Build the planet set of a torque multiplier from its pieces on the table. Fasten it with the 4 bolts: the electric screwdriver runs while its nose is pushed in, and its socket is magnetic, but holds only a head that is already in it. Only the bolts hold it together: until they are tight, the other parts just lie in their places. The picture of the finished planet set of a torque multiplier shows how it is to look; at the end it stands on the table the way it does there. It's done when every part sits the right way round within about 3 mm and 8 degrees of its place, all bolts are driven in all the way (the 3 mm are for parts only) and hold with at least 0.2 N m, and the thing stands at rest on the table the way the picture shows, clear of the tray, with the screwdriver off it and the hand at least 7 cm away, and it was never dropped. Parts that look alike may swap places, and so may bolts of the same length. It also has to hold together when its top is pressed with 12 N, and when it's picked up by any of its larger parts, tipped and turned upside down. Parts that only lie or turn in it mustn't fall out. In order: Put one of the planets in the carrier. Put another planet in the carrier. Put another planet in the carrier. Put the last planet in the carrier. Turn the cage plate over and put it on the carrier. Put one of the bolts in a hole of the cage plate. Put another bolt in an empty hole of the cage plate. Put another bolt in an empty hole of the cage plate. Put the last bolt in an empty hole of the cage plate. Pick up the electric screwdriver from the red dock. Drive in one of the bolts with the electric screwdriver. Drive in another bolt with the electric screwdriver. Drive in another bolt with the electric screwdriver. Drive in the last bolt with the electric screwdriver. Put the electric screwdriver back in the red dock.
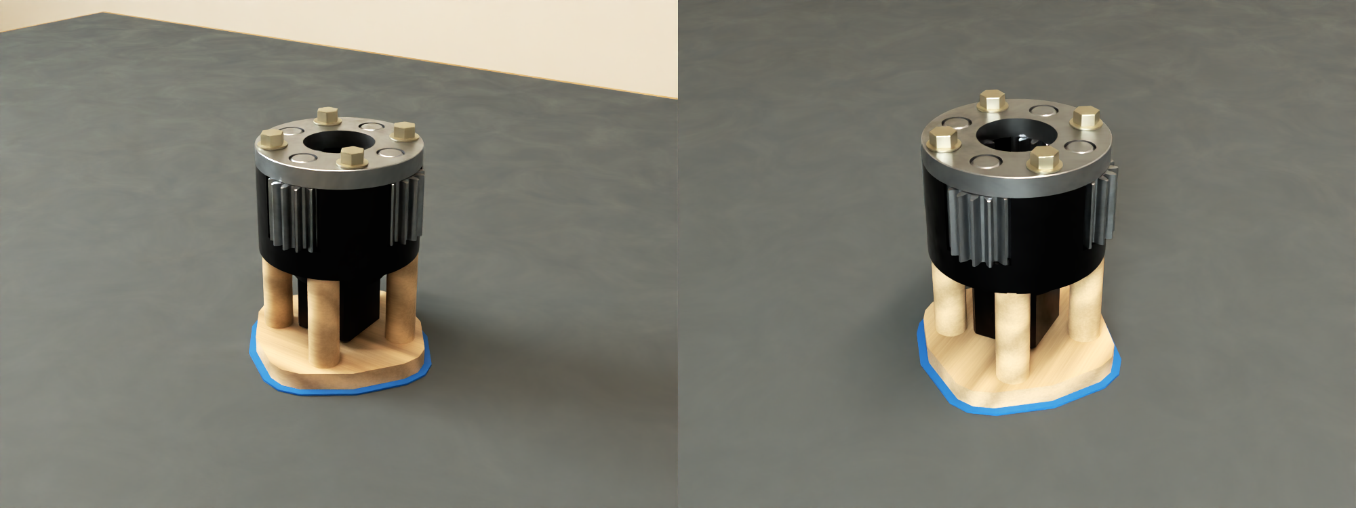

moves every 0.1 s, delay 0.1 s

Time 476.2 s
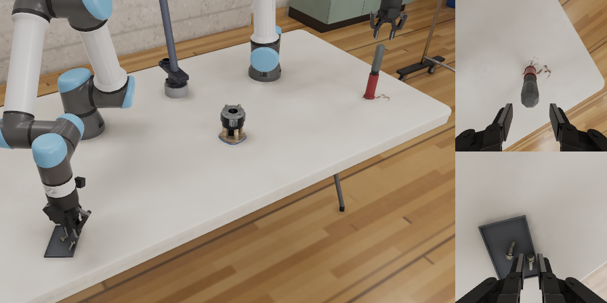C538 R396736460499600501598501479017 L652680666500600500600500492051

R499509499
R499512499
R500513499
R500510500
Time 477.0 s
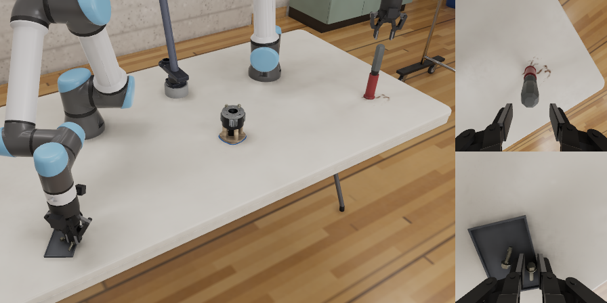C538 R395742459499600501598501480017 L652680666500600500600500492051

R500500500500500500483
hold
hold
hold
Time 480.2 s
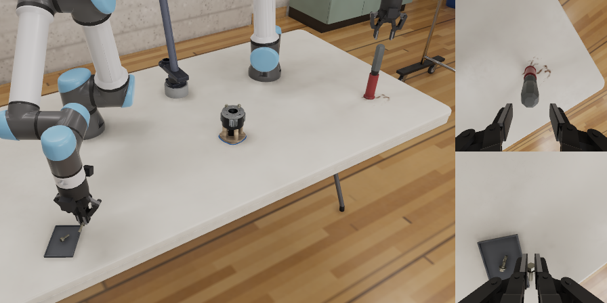C538 R406730471499599514599503484009 L652680666500600500600500492051

R537490540514497499500
R536490540514497499500
R536490540515497500500
R536491539515497499500
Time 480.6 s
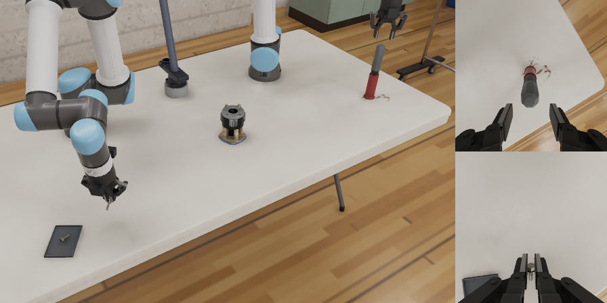C538 R421726489498594533599506489009 L652680666500600500600500492051

R537491540515497499500
R536490540514497499500
R535488539514497499500
R536488539514497499500
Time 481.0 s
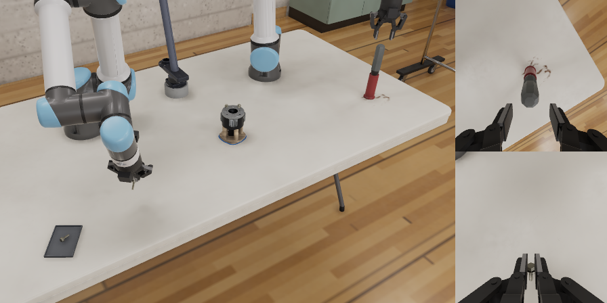C538 R436721507496586551600507495009 L652680666500600500600500492051

R537489540515497499500
R537490540515497500500
R537490540515497499500
R536490540514497499500
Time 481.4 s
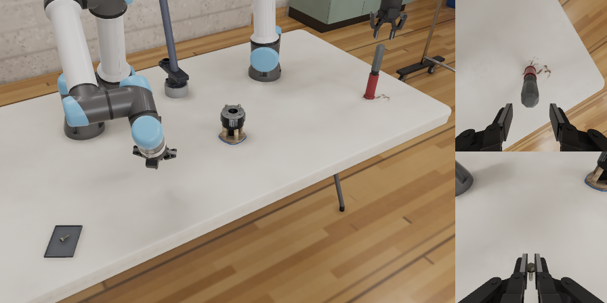C538 R451716524493574567600508502009 L652680666500600500600500492051

R536490539514498499500
R536490539515498499500
R536490539515497499500
R536490539514497500500
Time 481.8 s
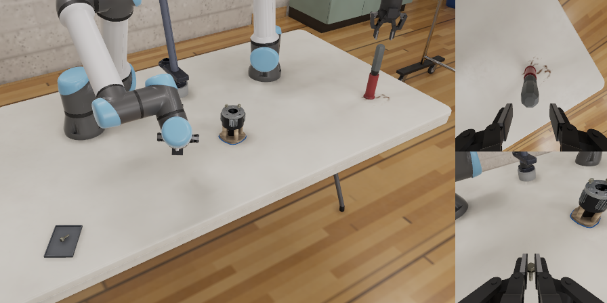C538 R466712542490559580599507508009 L652680666500600500600500492051

R536490539514498500500
R536490539515498499500
R536490540515498499500
R536490539514498499500
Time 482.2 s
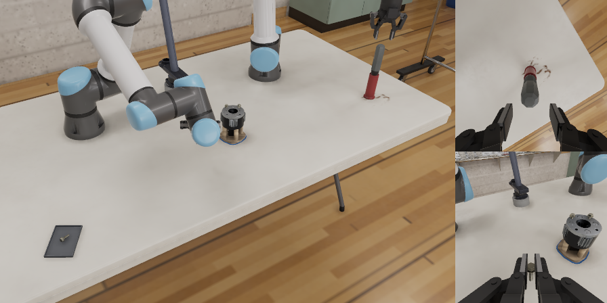C538 R481707559486542589599505513009 L652680666500600500600500492051

R536490538514497499500
R536490538514497500500
R533493536514498500500
R527500530512499500500
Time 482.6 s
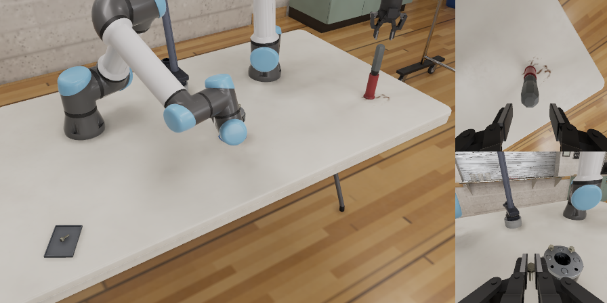C538 R496703576481525595598502519009 L652680666500600500600500492051

R519507521509499500500
R510510510
R503510502
hold
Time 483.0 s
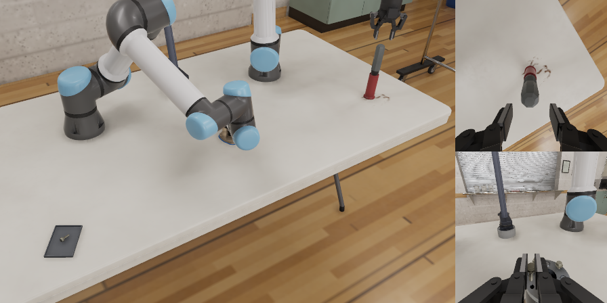C538 R501706582480517596598501520009 L652680666500600500600500492051

R500502500
hold
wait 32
R500501500
R500503500501500499500
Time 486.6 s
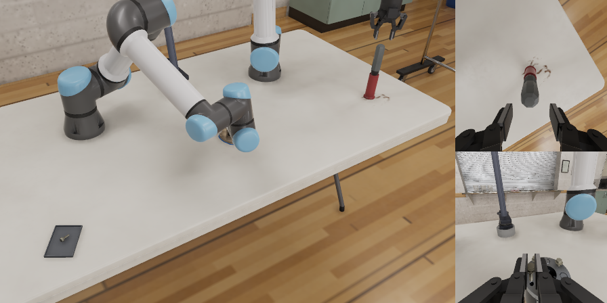C538 R501707582480518596598501520009 L652680666500600500600500492051

R500504501
R500504501501500499500
R500504501501500499500
R500503500501500499500
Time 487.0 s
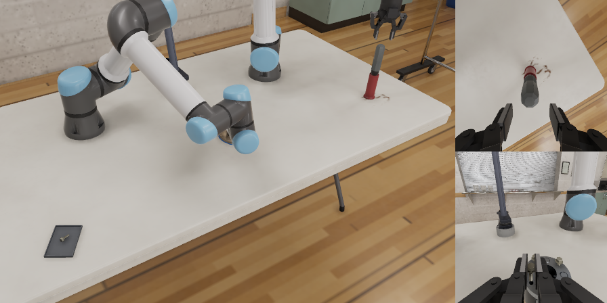C538 R501708582481516597598499520009 L652680666500600500600500492051

hold
hold
hold
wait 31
R500500500500498500500
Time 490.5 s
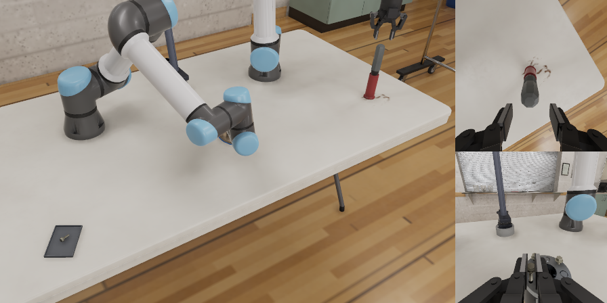C538 R501709582481516597598498520009 L652680666500600500600500492051

R500500499500495500500
R500501499
R501502500
R500504500
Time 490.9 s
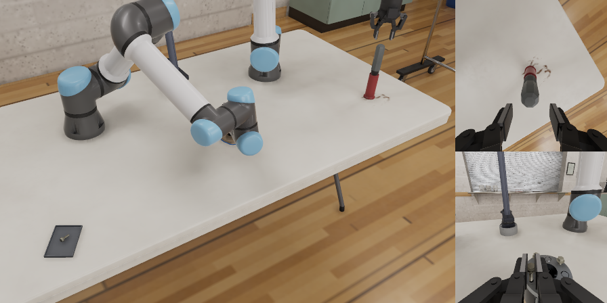C538 R501709582476516596597498524009 L652680666500600500600500492051

R500506500
R500507500500501500500
R500506500
R500506500499502500500
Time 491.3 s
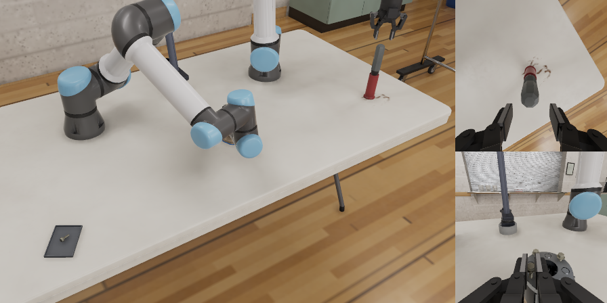C538 R501712582477516596597498523009 L652680666500600500600500492051

R500505500499503500500
R500504500
R500504501499501500500
hold
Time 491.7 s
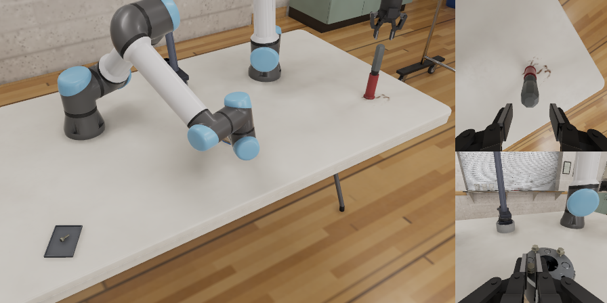C538 R501714582480517597598498521009 L652680666500600499600500492051

R500500500500500500500
hold
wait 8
R500500500500500500514
R500500500500500500507
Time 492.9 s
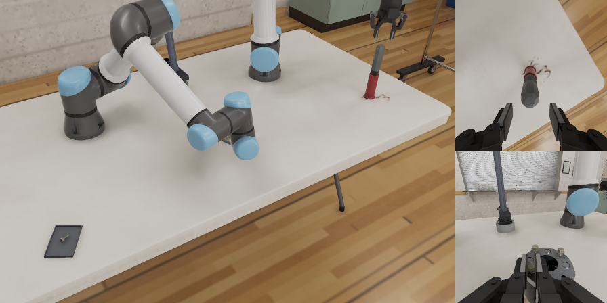C538 R501714582480517597598498521009 L652680666500600500600500492051

hold
hold
hold
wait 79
R500497501
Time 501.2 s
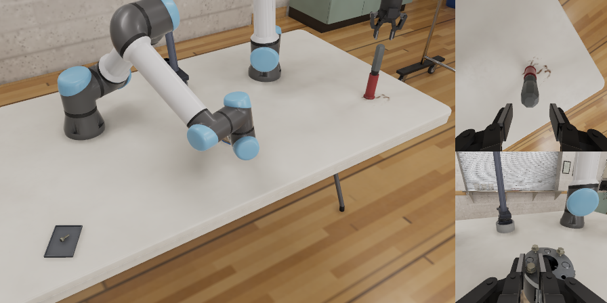C538 R501714582480517597598498521016 L652680666500600500600500492051

R500491501
R496486496500498498500
R488482488499494495500
R478487478498490491500
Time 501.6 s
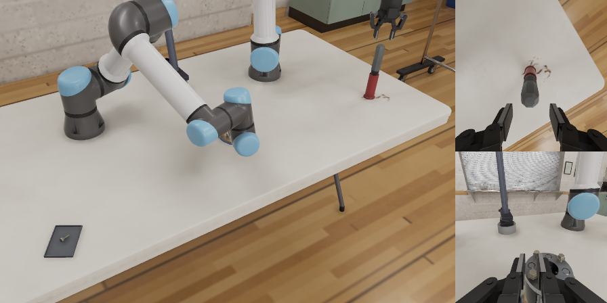C538 R499708579477518596597495524016 L652680666500600500600500492051

R468497469498485488500
R462505462498482485500
R460508461497481484500
R459508459497481484500
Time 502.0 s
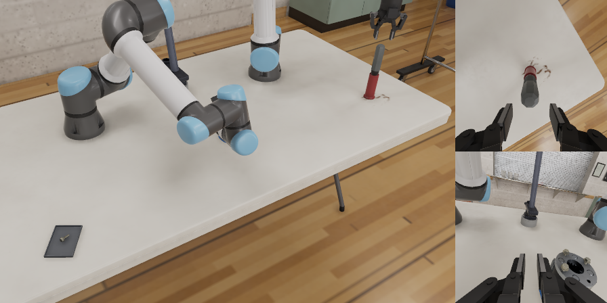C538 R483709564460528587585476547016 L652680666500600499600500492051

R460509460497481484500
R459509459496480484500
R459509460496480484500
R460509459496480484500
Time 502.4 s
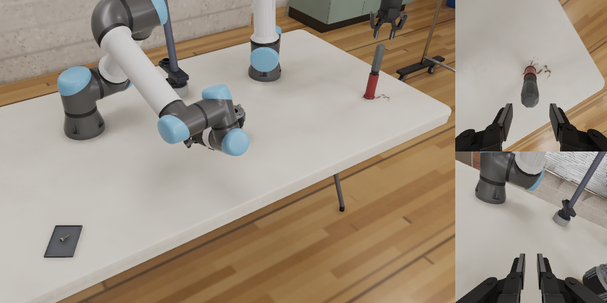C538 R466712546447542573561460568016 L652680666500600499600500492051

R461509459496480484500
R460508460496480484500
R461508461496481484500
R460507460496481484500
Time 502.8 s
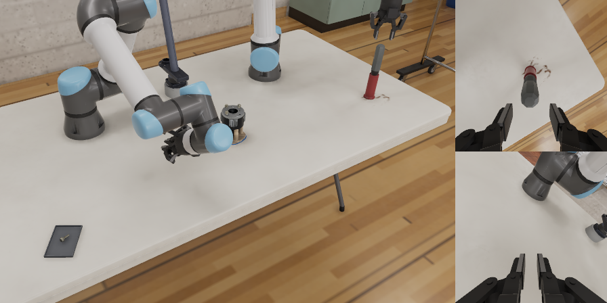C538 R449716528441559556530451582016 L652680666500600499600500492051

R461508460496480484500
R461508459496480483500
R461508459495480483500
R462508460495481484500
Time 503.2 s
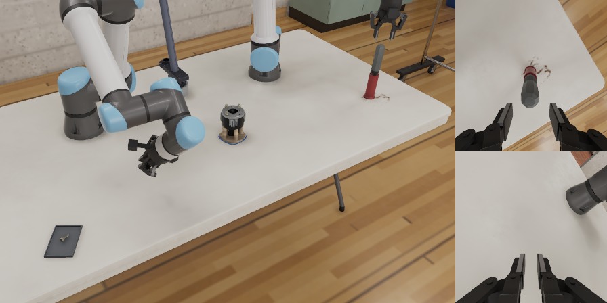C538 R433719510445575537493451587016 L652680666500600499600500492051

R462508460496481484500
R461508459496480483500
R461508460495480483500
R461508460495481484500
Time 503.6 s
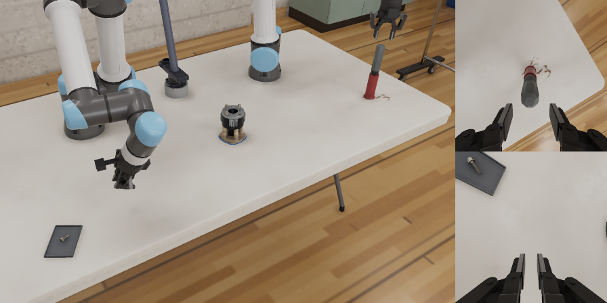C538 R417723492458588521458461582016 L652680666500600499600500492051

R462508460495481484500
R462508460496481483500
R461507460496481483500
R461507460496481484500
